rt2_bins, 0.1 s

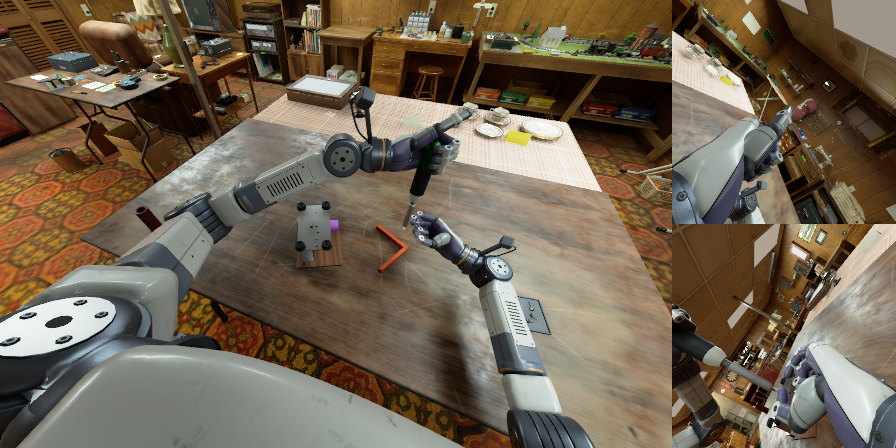R 553 -5 184, -37 91 20, 92 38 0, 7, tips 18 32 106, 18 63 108, 6 44 71, -10 41 63, -22 40 56. L 531 -54 414, -26 -97 -2, -97 26 0, 0, tips 65 -95 79, 22 -36 65, 5 -34 68, -11 -33 67, -28 -43 74. Base. Head 22 49. Camera 122 29 649, 60 24 -76, 37 -93 0

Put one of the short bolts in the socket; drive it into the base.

0 130 128 128 120 121 136 236 128 128 128 128 128 128 128 128 128 128 128 128 128 128 128 127 132 127 128 128 128 255 128 128 128 128 128 128 128 128 128 128 128 128 128 128 128 128 128 128 128 128
